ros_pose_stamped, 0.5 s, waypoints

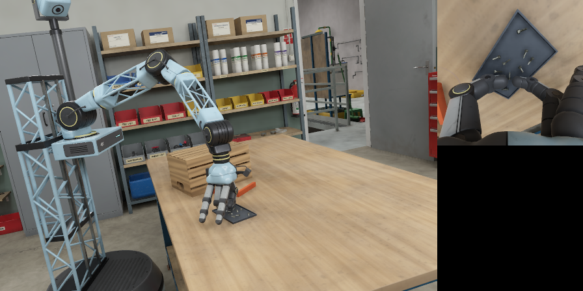R 744 -429 773, -2 -3 -100, -38 -92 4, 7, tips 0 -16 158, 30 125 157, 0 14 160, -30 125 156. Base. Camera 860 -1593 1250, -10 97 -20, 99 7 -13
pose: {position: {x: 0.7444, y: -0.4286, z: 0.7728}, orientation: {x: 0.981, y: -0.195, z: -0.005, w: 0.018}}
gripper: {position: 0.0071}
thumb: {thumb_x: 0.0000, thumb_y: -0.0164, thumb_z: 0.1580}
index: {index_x: 0.0303, index_y: 0.1245, index_z: 0.1572}
middle: {middle_x: 0.0000, middle_y: 0.0139, middle_z: 0.1602}
ring: {ring_x: -0.0303, ring_y: 0.1252, ring_z: 0.1564}
base: {forward: 0.0000, left: 0.0000, turn_left: 0.000}

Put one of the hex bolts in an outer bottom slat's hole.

pose: {position: {x: 0.7445, y: -0.4288, z: 0.7664}, orientation: {x: 0.981, y: -0.193, z: -0.005, w: 0.018}}
gripper: {position: 0.0069}
thumb: {thumb_x: 0.0000, thumb_y: -0.0161, thumb_z: 0.1582}
index: {index_x: 0.0303, index_y: 0.1246, index_z: 0.1566}
middle: {middle_x: 0.0000, middle_y: 0.0141, middle_z: 0.1607}
ring: {ring_x: -0.0303, ring_y: 0.1247, ring_z: 0.1565}
